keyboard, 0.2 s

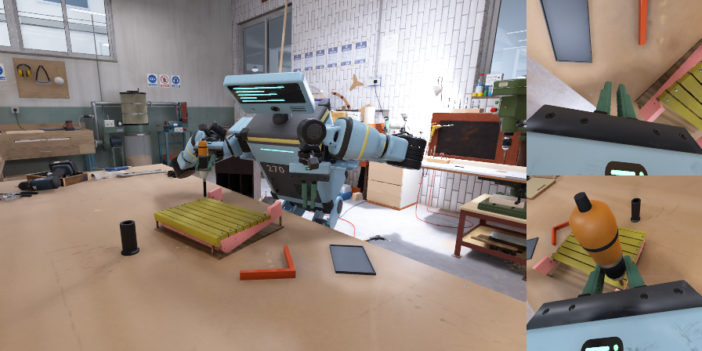R -220 209 1083, -11 56 -82, -99 -1 13, 34. L 132 268 829, 0 100 -1, -96 0 29, 11. Base. Camera 1153, 0 22 98, 100 0 0

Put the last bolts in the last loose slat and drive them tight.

R> a1 x34
